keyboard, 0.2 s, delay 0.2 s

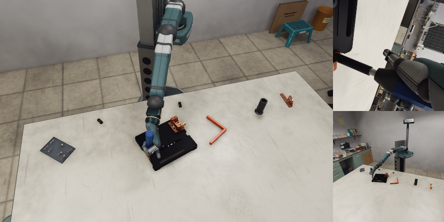R -106 916 528, -67 46 -58, 65 0 -76, 0, tips 67 96 79, 20 34 82, 4 31 72. Base. Camera 1047, 0 76 65, 100 0 0

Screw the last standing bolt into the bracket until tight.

> r2
